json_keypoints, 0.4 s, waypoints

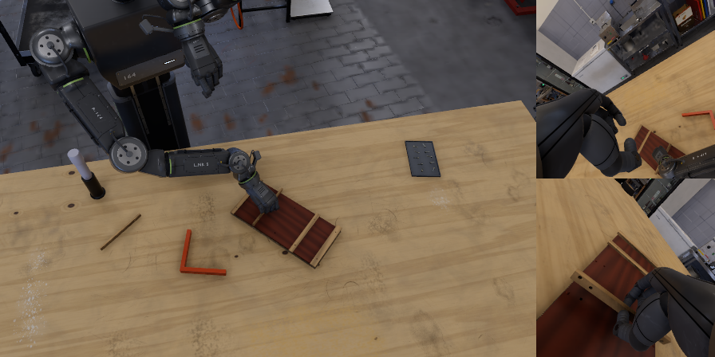R 506 156 27, 8 3 -100, 94 34 8, 0, tips 15 31 90, 16 44 92, 5 37 54, -9 36 48, -18 35 44. L 410 39 509, 0 0 -100, -100 0 0, 11, tips 14 -23 90, 14 -56 92, 5 -36 62, -9 -34 55, -18 -33 50. Base. Camera 1072 -186 1200, -47 28 -84, 50 86 1
{"right": {"points": [497.3, 151.7, 146.6, 497.0, 152.3, 26.2, 515.7, 159.0, 27.8], "thumb": [15.1, 31.3, 89.9], "index": [16.1, 44.4, 91.9], "middle": [5.1, 37.5, 53.8], "ring": [-8.5, 36.2, 47.8], "little": [-18.3, 34.6, 43.6]}, "left": {"points": [410.2, 38.7, 628.9, 394.6, 39.1, 508.9, 425.5, 39.1, 508.9], "thumb": [14.1, -22.9, 90.3], "index": [14.2, -56.4, 92.0], "middle": [5.0, -36.3, 62.4], "ring": [-8.6, -33.7, 55.2], "little": [-18.1, -32.5, 49.8]}, "base": [0.0, 0.0, 0.000]}

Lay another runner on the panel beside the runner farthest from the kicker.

{"right": {"points": [499.0, 154.1, 139.9, 499.3, 153.6, 19.4, 518.1, 160.2, 21.1], "thumb": [15.8, 35.1, 88.2], "index": [16.7, 40.6, 89.9], "middle": [5.2, 37.3, 53.4], "ring": [-9.0, 35.7, 47.1], "little": [-18.1, 34.5, 43.7]}, "left": {"points": [410.1, 38.8, 628.9, 394.4, 39.2, 508.9, 425.5, 39.2, 508.9], "thumb": [14.3, -23.0, 89.9], "index": [14.3, -55.7, 91.0], "middle": [5.0, -36.3, 62.7], "ring": [-8.7, -33.8, 55.4], "little": [-18.0, -32.5, 49.8]}, "base": [0.0, 0.1, 0.000]}
